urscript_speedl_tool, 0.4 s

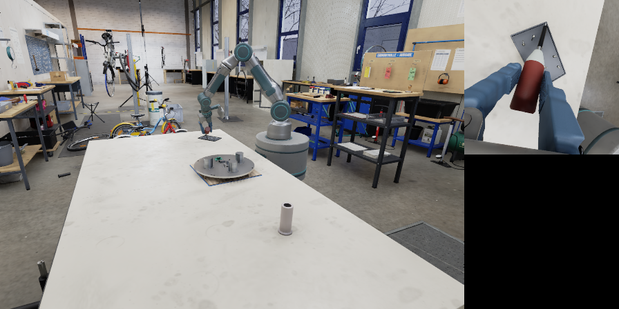R -152 454 1796, 9 91 41, 93 -23 30, 37. Base. Camera 530, 0 33 94, 100 -1 0

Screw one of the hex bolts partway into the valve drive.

speedl(in_tool([0.000, 0.002, -0.016, -0.01, -0.01, 0.00]), a=5)
rq_move(177)
set_base([0.000, 0.000, 0.000])
